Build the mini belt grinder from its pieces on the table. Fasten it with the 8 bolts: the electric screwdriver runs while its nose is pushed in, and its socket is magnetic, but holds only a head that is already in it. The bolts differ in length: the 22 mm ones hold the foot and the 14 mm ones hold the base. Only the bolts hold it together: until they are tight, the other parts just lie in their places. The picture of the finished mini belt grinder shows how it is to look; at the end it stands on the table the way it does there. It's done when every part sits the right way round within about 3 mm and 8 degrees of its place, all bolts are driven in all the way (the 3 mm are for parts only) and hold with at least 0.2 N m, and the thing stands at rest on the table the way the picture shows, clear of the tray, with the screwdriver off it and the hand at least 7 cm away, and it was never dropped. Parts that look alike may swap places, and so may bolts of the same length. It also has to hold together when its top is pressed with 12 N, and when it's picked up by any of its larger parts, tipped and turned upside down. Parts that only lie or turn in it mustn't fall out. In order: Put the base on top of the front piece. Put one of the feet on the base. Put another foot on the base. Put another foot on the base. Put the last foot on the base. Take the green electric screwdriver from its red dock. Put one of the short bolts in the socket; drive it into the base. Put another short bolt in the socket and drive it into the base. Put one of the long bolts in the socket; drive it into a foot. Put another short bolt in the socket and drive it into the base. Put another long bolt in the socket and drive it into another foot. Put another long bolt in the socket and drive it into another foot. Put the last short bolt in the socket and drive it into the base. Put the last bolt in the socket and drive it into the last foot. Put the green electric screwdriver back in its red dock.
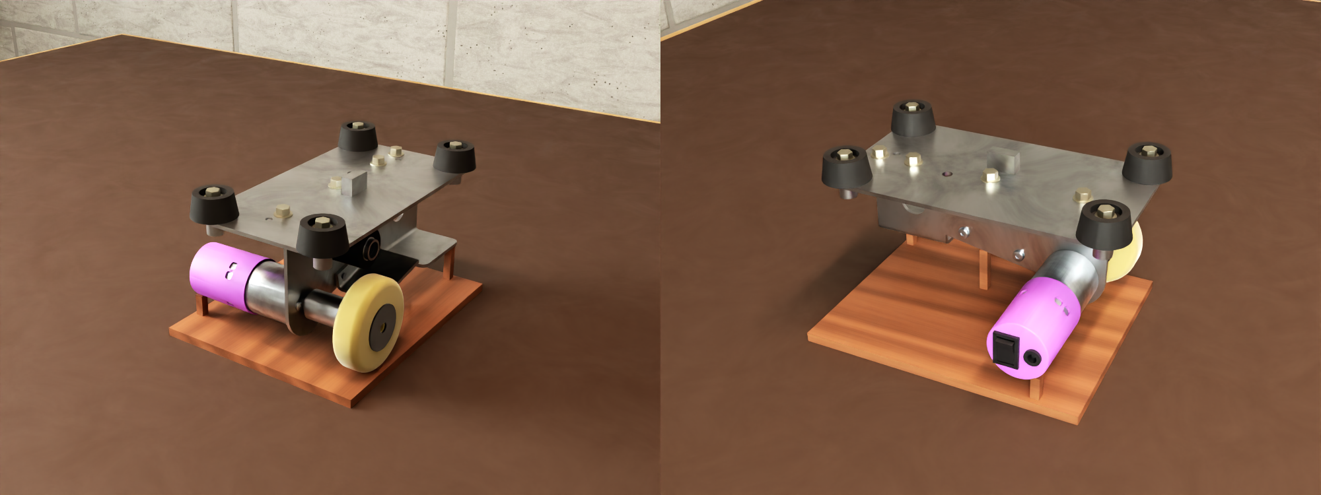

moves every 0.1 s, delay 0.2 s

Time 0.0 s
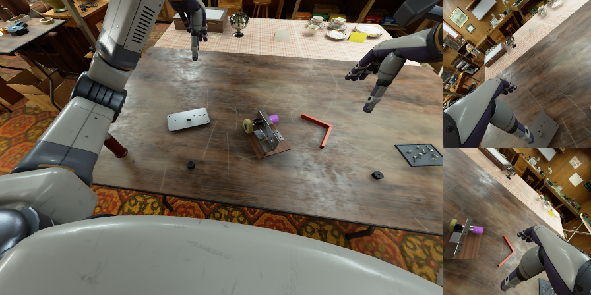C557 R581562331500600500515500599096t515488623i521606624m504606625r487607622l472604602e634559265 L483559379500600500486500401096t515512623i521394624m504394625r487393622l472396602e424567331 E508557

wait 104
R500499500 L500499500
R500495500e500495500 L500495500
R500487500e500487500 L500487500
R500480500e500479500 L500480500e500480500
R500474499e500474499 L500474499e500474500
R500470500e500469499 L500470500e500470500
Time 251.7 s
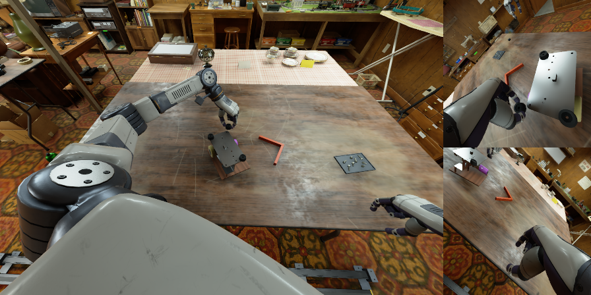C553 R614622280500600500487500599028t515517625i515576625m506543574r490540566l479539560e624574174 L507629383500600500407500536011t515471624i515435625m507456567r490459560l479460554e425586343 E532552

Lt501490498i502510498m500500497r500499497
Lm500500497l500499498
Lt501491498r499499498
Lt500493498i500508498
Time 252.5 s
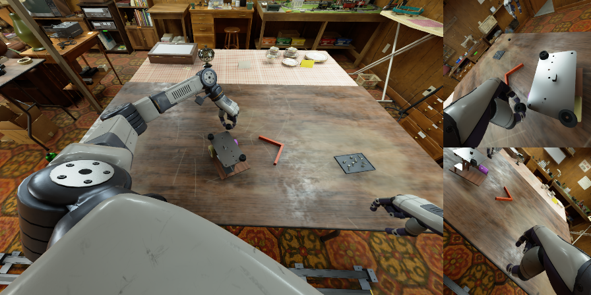C553 R614622280500600500487500599028t515517625i515576625m506543574r490540566l479539560e624574174 L507629383500600500407500536011t515471624i515435626m507456563r490457556l478458551e425586343 E532552

Li500502499m500500504r500501504l501501503
Lt501497499i501504499m500500504
L500501498t501492498i501508498m500500502r500500501
L499502495500499500500t501488497i502512497m500500498r500499498l500499498
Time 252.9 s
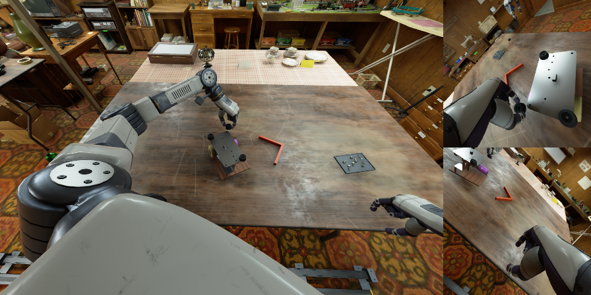C553 R614622280500600500487500599028t515517625i515576625m506543574r490540566l479539560e624574174 L507629383500600500407500536011t515471624i515434625m507456568r490459561l479460555e425586343 E532552

L498502492t501486496i502514496
L497501491m500500497r500499497
L497501491t501487497m500500497r500499497l500499498
L498502492t501488497i501512496
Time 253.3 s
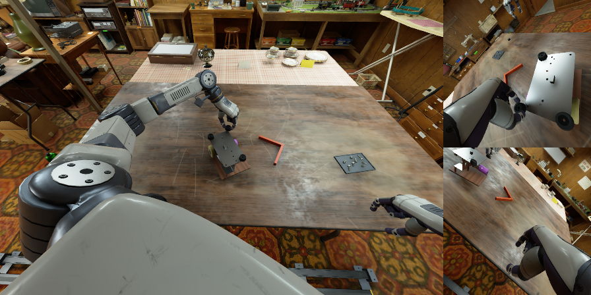C553 R614622280500600500487500599028t515517625i515576625m506543574r490540566l479539560e624574174 L507629381500600500406500535009t515470624i515436625m507456567r490458559l478459553e423586342 E532552

L499502495t501489498i501511497m500499498r500499498l500499498
L499501498t501490498i501510498m500499498
L499501500t501491498i501508498
Lt501493498i501507498
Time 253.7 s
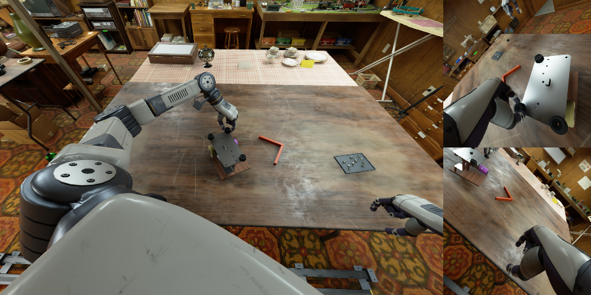C553 R614622280500600500487500599028t515517625i515576625m506543574r490540566l479539560e624574174 L506630378500600500406500535010t515470624i515436625m507455564r490457557l478458551e420587341 E532552

Lt500495499i501506499m500500501l501501501
Lt500497499i501504499m500501503r500501502l501501502
Lt500497499i501503499m500501504r500501503l501501503
Lt500498499m500501504r500502504l500501503
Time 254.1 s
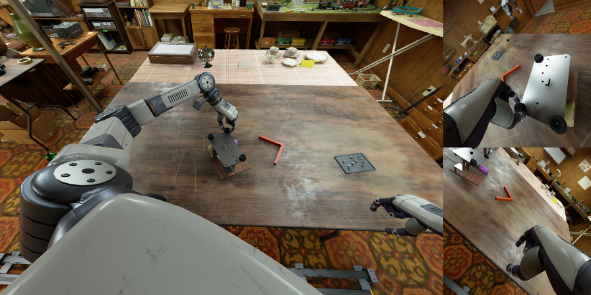C553 R614622280500600500487500599028t515517625i515576625m506543574r490540566l479539560e624574174 L506630378500600500406500535011t515470624i515435626m507455563r490457556l478458551e420587341 E532552

Li500502499m500500504r500501503l500501503
L500500499t500494499i500506499r500501502
L500501499t501490498i501510498m499500500r500500499l501500500
L500501500t501486496i502514496m500500497r500499498l500499498
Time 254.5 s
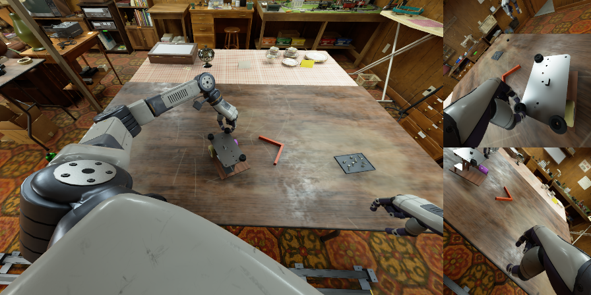C553 R614622280500600500487500599028t515517625i515576625m506543574r490540566l479539560e624574174 L506630378500600500406500535011t515471624i515435625m507456568r490459561l478460555e420587341 E532552

L500501501t501488497i502512497r500499497
L500501501t501491498i501510498m500500497r500499497l500499498
L500501500t501493498i501508498m500499498l500499498
L500501500t501495499i501506498
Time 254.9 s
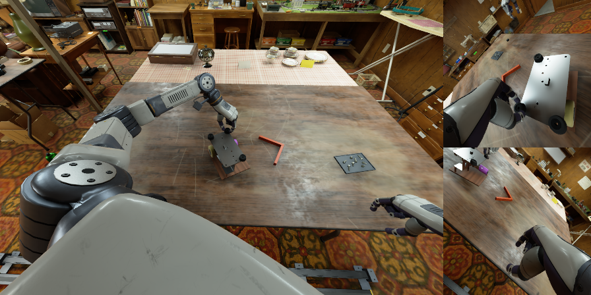C553 R614622280500600500487500599028t515517625i515576625m506543574r490540566l479539560e624574174 L506631378500600500406500535009t515470624i516436625m507456566r490458559l478459553e420587341 E532552

L501501500t501496499i501504498m500500501l500501500
Lt500498500i500501500m500501502r500501502l501501502
L500501500t499500501i499499501m500501503r500501503
L500500500t500499500i500501500m500500503r500501503l501501502
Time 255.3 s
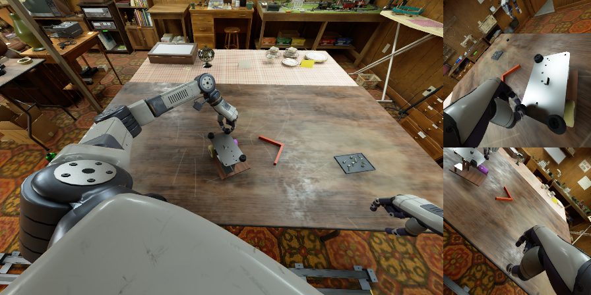C552 R614622280500600500487500599028t515517625i515576625m506543574r490540566l479539560e624574175 L506631378500600500406500535004t516467623i516440624m507456565r490458557l478459552e420587341 E532552

hold
Lt500497499i500502499
Li500502500
hold
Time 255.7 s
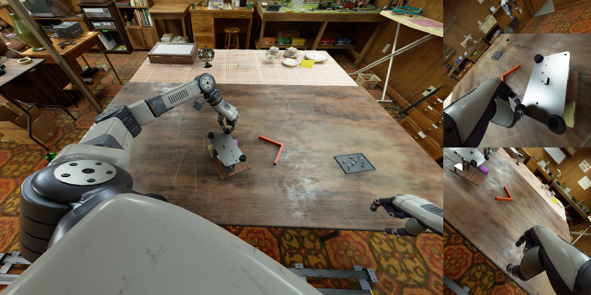C553 R614622280500600500487500599028t515517625i515576625m506543574r490540566l479539560e624574175 L506631378500600500406500535003t516466624i516440624m507456568r490459560l479460554e420587341 E532552

Lt500498500
Lt500499500i500501500
Lt500501500i500500499
Lt500502500i500498500
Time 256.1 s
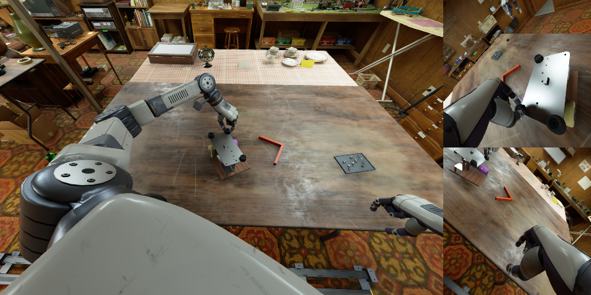C553 R614622280500600500487500599028t515517625i515576625m506543574r490540566l479539560e624574175 L506631378500600500406500535002t515465624i516441625m507456568r490459560l479460555e420587341 E532552

Lt500504500i500496500
Lt500504500i500495500
hold
Lt500502500
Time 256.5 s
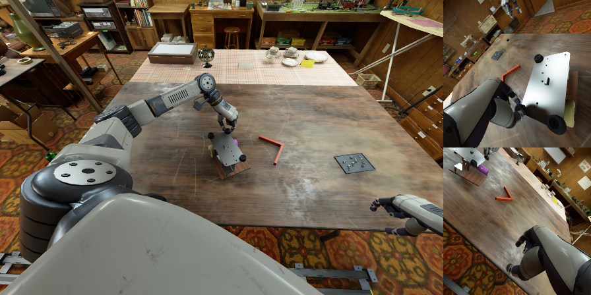C553 R614622280500600500487500599028t515517625i515576625m506543574r490540566l479539560e624574175 L506631378500600500406500535006t515468624i516438624m507456568r490459560l479460555e420587341 E532552

Lt500502500m500500502r500500502l500500501
Lt500506501i500495501m500501504r500501503l500501503
Lt500507501i499494501m500501505r500501504l500501504
Lr500501503
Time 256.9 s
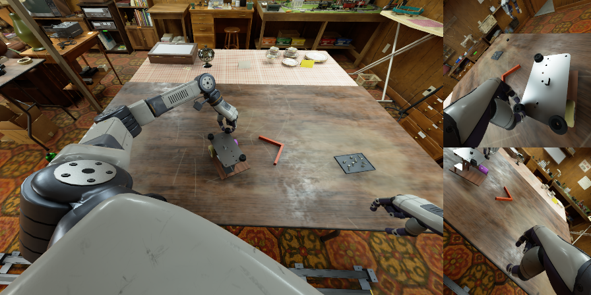C553 R614622280500600500487500599028t515517625i515576625m506543574r490540566l479539560e624574174 L506631378500600500406500535011t515471624i516435624m507456569r490459561l479460555e420587341 E532552

Lr500500503l500500502
Li500499500
Lm500499501
Lt500503500i500496500
L499498500
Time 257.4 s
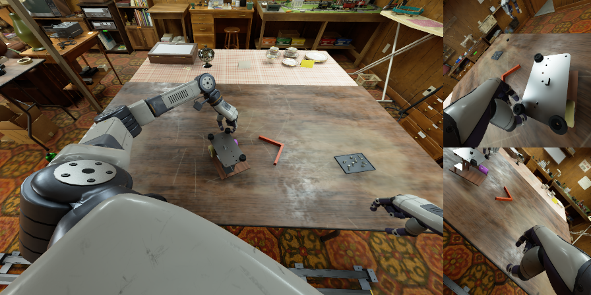C553 R614622280500600500487500599028t515517625i515576625m506543574r490540566l479539560e624574174 L506631378500600500406500535019t515477625i515429625m507457573r490460566l479461559e420587341 E532552

L499497500t500503500
hold
hold
hold
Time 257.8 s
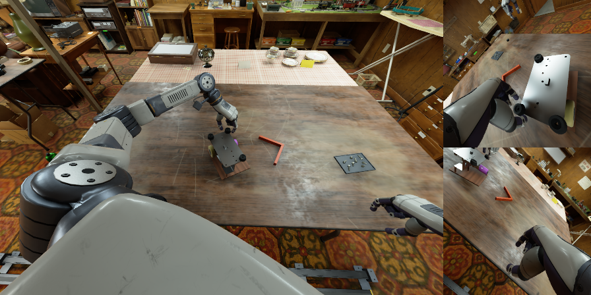C553 R614622280500600500487500599028t515517625i515576625m506543574r490540566l479539560e624574174 L506630378500600500406500535024t515480625i515426625m507456574r490460566l479461559e420587341 E532552

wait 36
L501500501
L502500505
L504501510
L506501513
L506501515t500494500i500504500
L505502512
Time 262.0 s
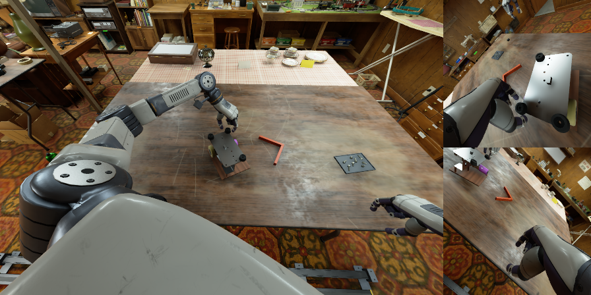C552 R614622280500600500487500599028t515517625i515576625m506543574r490540566l479539560e624574175 L506630380500600500406500535025t515481625i515426625m507456574r490460566l479461559e422587342 E532552

L503503509t500488500i500510500
L502503505t500489500i501511500
L501503502t500495500i501511500
L500503501t500496500i500505500
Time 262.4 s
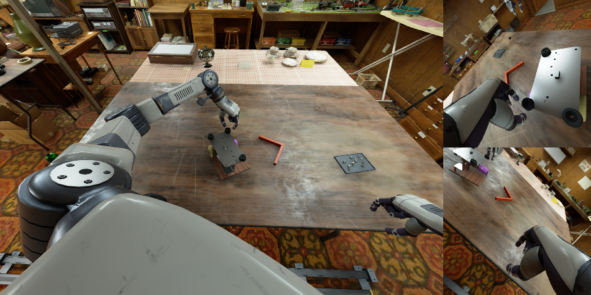C553 R614622280500600500487500599028t515517625i515576625m506543574r490540566l479539560e624574174 L508631385500600500406500535016t515474625i515430625m507456574r490460566l479461559e427588343 E532552

L500503500t500498499
Lt501491498i501506498m500500498r500500499l500500499
Lt501486496i502512496m500500497r500500497l500500497
Lt501486496i502513496m500500497
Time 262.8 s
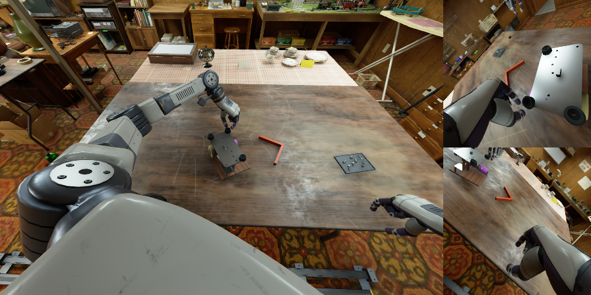C553 R614622280500600500487500599028t515517625i515576625m506543574r490540566l479539560e624574174 L509632386500600500406500535004t515467625i515440625m507456574r490460566l479461559e428588343 E532552

Lt500491497i501507497m500500497r500500497
Lt499508502i499494502m499500502r500500502l500500503
Lt499508502r500500503
Lm500500502r500500502l500500502
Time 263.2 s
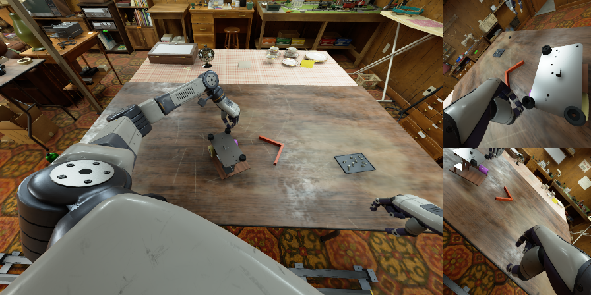C553 R614622280500600500487500599028t515517625i515576625m506543574r490540566l479539560e624574174 L509633385500600500406500535000t516458622i517447623m507456571r490460563l479461556e428588343 E532552

Lm500500501r500500501l500500501
hold
hold
hold
hold
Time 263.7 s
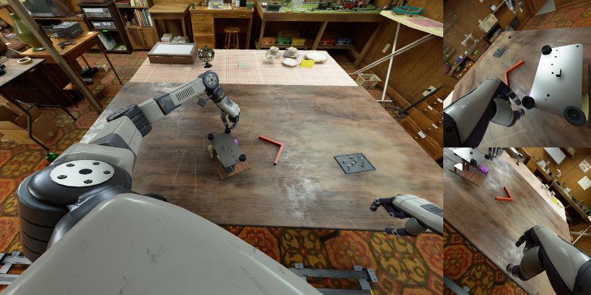C553 R614622280500600500487500599028t515517625i515576625m506543574r490540566l479539560e624574174 L509633385500600500406500535002t515466624i516441625m506456574r490460566l479461560e428588343 E532552

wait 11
L500500499
L499500497500500501500
L499500496
L498500496
L498500496
L499500497
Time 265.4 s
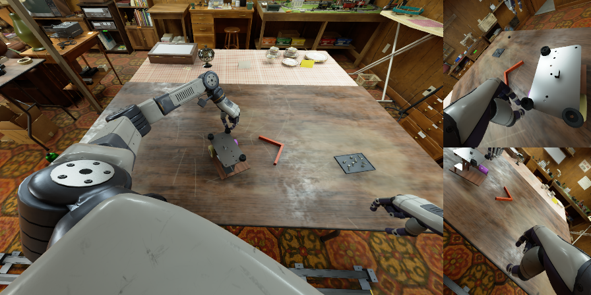C553 R614622280500600500487500599028t515517625i515576625m506543574r490540566l479539560e624574174 L508633384499600500406499535002t515466624i516441625m506456574r490460566l479461560e427588343 E532552

L499500497
L499500498
L499500498
L499500498
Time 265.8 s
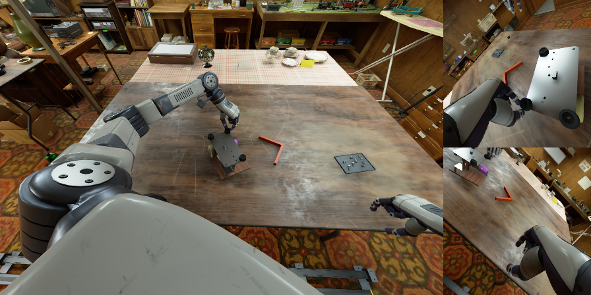C553 R614622280500600500487500599028t515517625i515576625m506543574r490540566l479539560e624574174 L508633383499600500406499535002t515466624i516441625m506456574r490460566l479461560e426588343 E532552

L499500498
hold
L500500499
hold
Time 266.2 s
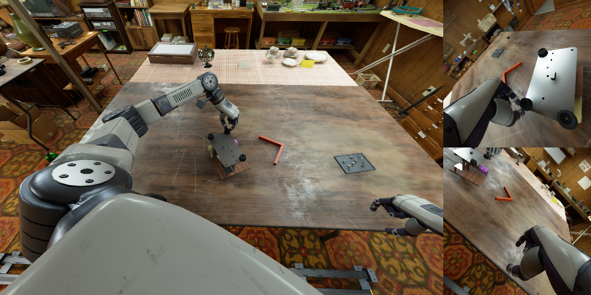C553 R614622280500600500487500599028t515517625i515576625m506543574r490540566l478539560e624574174 L507632382499600500406499535002t515466624i516441625m506456574r490460566l479461560e425588342 E532552

L500500501
L501500504
L502499505
L503498505
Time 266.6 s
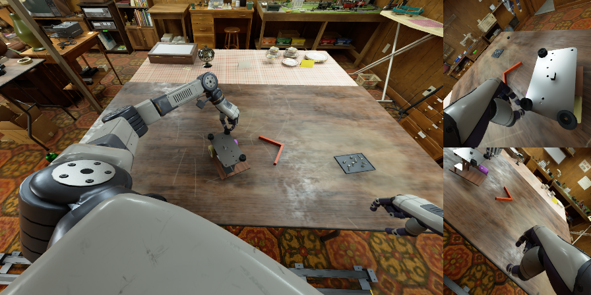C553 R614622280500600500487500599028t515517625i515576625m506543574r490540566l479539560e624574174 L507632382499600500406499535002t515466624i516441625m506456574r490460566l479461560e425588342 E532552

L502498504
hold
hold
hold
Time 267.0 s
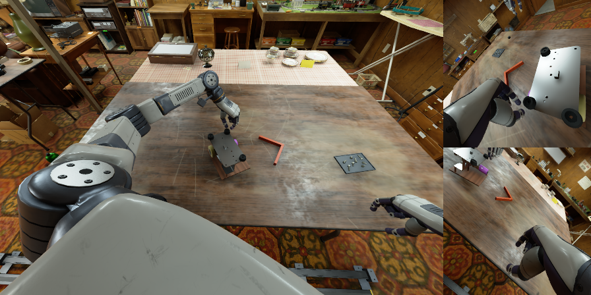C553 R614622280500600500487500599028t515517625i515576625m506543574r490540566l479539560e624574174 L508632384499600500406499535002t515466624i516441625m506456574r490460566l479461560e427588343 E532552

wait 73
R505502502500499500500 L500496500
R512504505500498500500 L501491501
R522507510500497500500 L501486502
R530509515500496500500 L501483501t500502500i499497500
R536511518500494500500 L500479500t500514500i499485500
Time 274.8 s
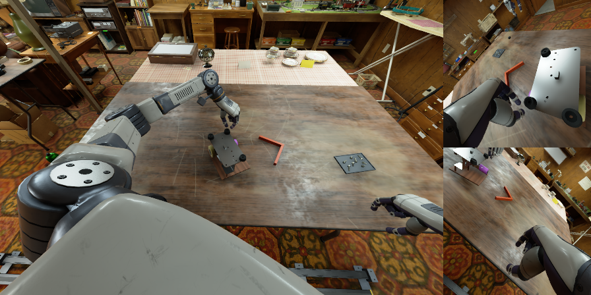C553 R616623281500600500486500599028t515517625i515576625m506543574r490540566l479539560e625575175 L508630384499600500406499535002t515466624i516441625m506456574r490460566l479461560e427587343 E532552

R539511520500494500500 L500476499t500517500i499483500
R541512521500494500500 L499481498
R542512522500494499500 Li500494500
R542512521500494499500 L500498500
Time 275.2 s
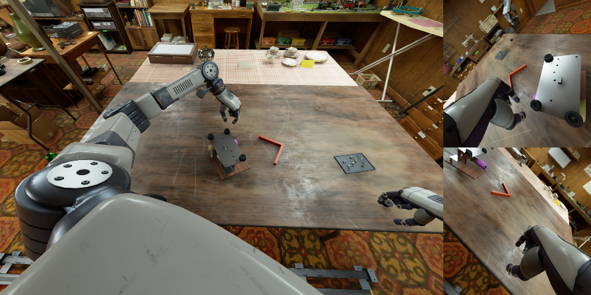C553 R630627288500600500479500598028t515517625i515576625m506543574r490540566l479539560e625584184 L508622385499600500406499535018t515476625i515430625m506456574r490460566l479461560e427585344 E532552

R542513520500494499500
R540515519500494499500
R538518518500495499500
R531520515500496499500
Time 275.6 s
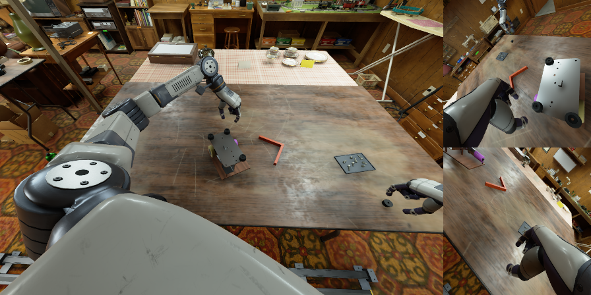C553 R647632296499600500470500595028t515517625i515576625m506543574r490540566l479539560e625591200 L508620384499600500406499535028t515483624i515424625m506456574r490460566l479461560e427584345 E532552

R526521512500497499500
R522518510500497499500
R519515508
R515512507500499499500
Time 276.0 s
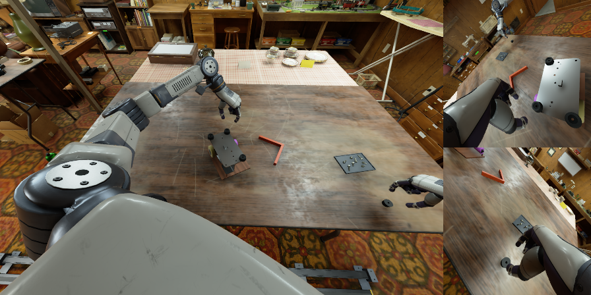C553 R660640303500600500464500593028t515517625i515576625m506543574r490540566l479539560e625593216 L508620384499600500406499535028t515483624i515424625m506456574r490460566l479461560e427584345 E532552

R512510505500499499500
R507506503
hold
R501500500500500500500
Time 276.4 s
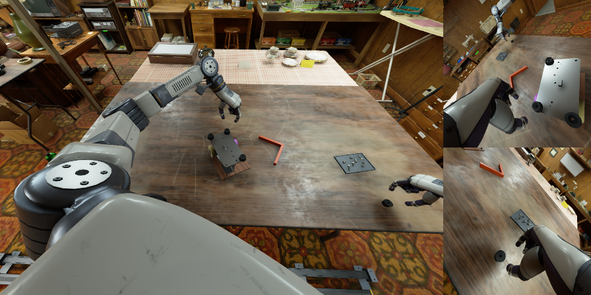C553 R667645305500600500461500592028t515517625i515576625m506543574r490540566l479539560e624591227 L508620384499600500406499535028t515483624i515424625m506456574r490460566l479461560e427584345 E532552

hold
R500500500
hold
hold
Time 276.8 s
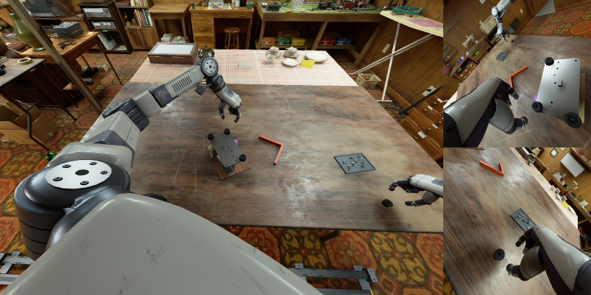C553 R668646306500600500461500592028t515517625i515576625m506543574r490540566l479539560e624591229 L508620384499600500406499535028t515483624i515424625m506456574r490460566l479461560e427584345 E532552

R497502498
R493507495
R490512493
R489514493
R491515495
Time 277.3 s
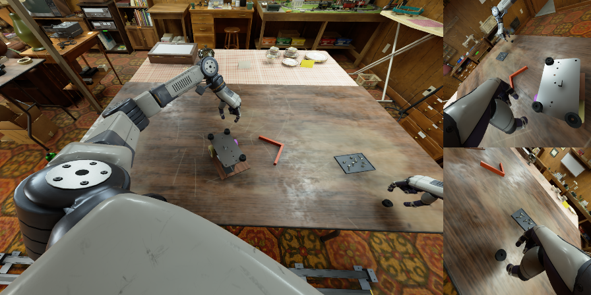C553 R666647305500600500461500592028t515517625i515576625m506543574r490540566l479539560e623592226 L508620384499600500406499535028t515483624i515424625m506456574r490460566l479461560e427584345 E532552

R495516497
R498514498
R500512499
R500507500
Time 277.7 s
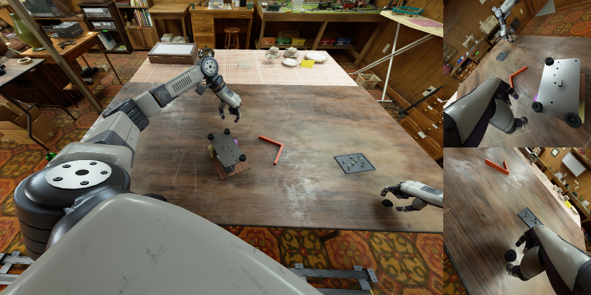C552 R663653303500600500461500592028t515517625i515576625m506543574r490540566l479539560e622596222 L508620384499600500406499535028t515483624i515424625m506456574r490460566l479461560e427584345 E532552

R500503500
hold
Rt500503500i500497501
Rt500505499i500496500l500500499
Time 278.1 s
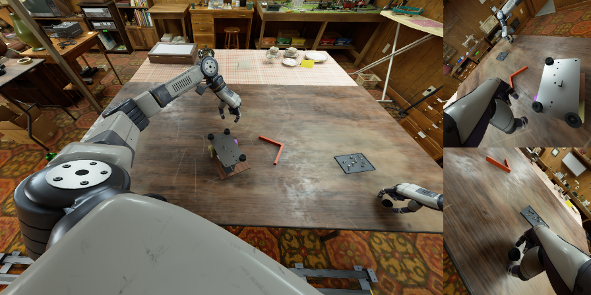C553 R663657303500600500461500592028t515517625i515576625m506543574r490540566l479539560e622597223 L508620384499600500406499535028t515483624i515424625m506456574r490460566l479461560e427584345 E532552

R500501500t501512498i501490499m500500497r500500498l500500498
Rt501518496i502483496r500500497l501500497
Rt500502500i500496500m500500501r500500501l500500501
Rt499494501i499504501r500500502
Rt500500501i500498500m500500502r500500501l500500501
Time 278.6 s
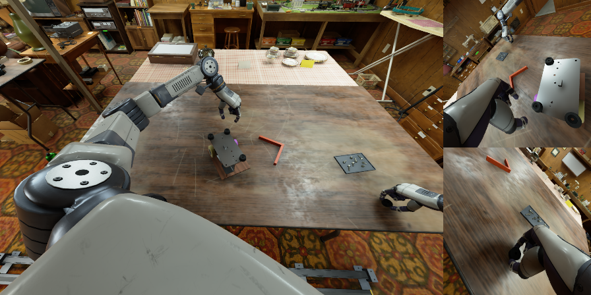C553 R663657302500600500461500592012t516528623i516567624m507543571r490540564l479539558e621597223 L508620384499600500406499535028t515483624i515424625m506456574r490460566l479461560e427584345 E532552

Rt501510498i501490498m500500497r500500497l500501498
Rt501517496i501484496l501500497
Rt501515496i501486496m500500497r500500497l501500497
Rt501516496i502486496m500500497r500500497l501501498
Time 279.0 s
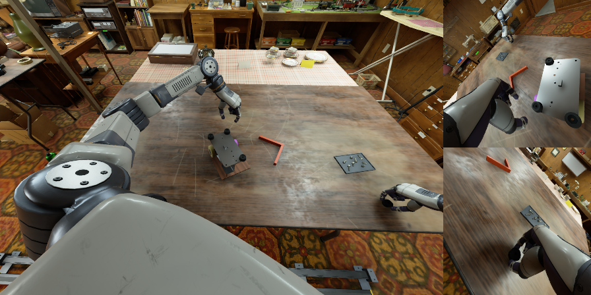C553 R663657302500600500461500592013t516527624i516565624m507543572r490540564l479539558e622597223 L508620384499600500406499535028t515483624i515424625m506456574r490460566l479461560e427584345 E532552

Rm500500497l500500498
Rm500500497r500500497l500500498
Rm500500497l500500498
Rm500500497r500501497l500501498
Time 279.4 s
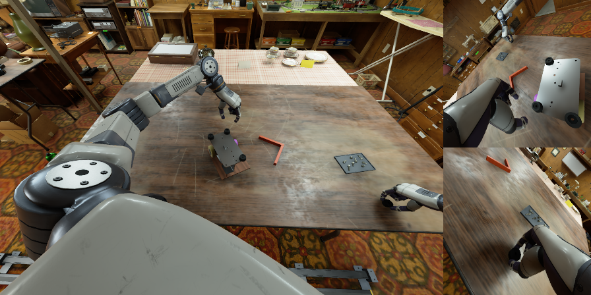C553 R663657302500600500461500592012t515528624i516565624m507543568r490540561l479540555e622597223 L508620384499600500406499535028t515483624i515424625m506456574r490460566l479461560e427584345 E532552

Rm500500497l500501498
Rr500501498l500501498
Rm500501498
Rr499501499l500501499
hold
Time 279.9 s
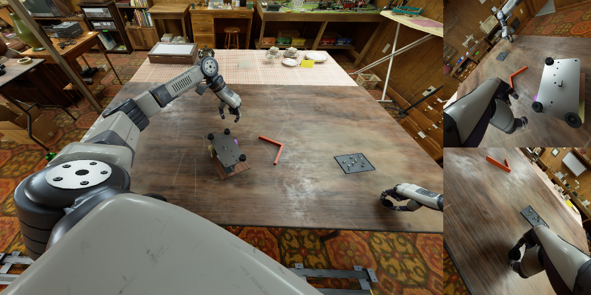C553 R663657303500600500461500592012t515528624i516565624m507543564r490541557l479541552e622597223 L508620384499600500406499535028t515483624i515424625m506456574r490460566l479461560e427584345 E532552

Rm500501499
Rr500501499
hold
Rr500501499
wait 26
R500499500 L501499498500500499500t500501500i500499500
R500498500 L503495492498501496500
R500494500 L506491486496502492500
R500490500 L508487480495502489500
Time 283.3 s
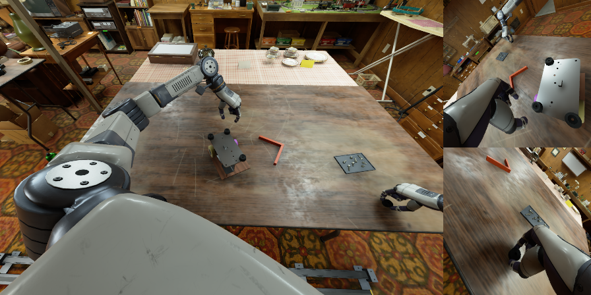C553 R663657302500600500461500592012t515528624i516565625m507545562r490543556l478542551e621597223 L508619384500600500406500535028t515483624i515424625m506456574r490460566l479461560e426584345 E532552

R497487500501501501500 L509485475494502487500e487503493
R492486501501502504500 L511482471492502485500
R485483502501502509500 L512480469492503484500
R479478504501503513500 L512480468492503484500
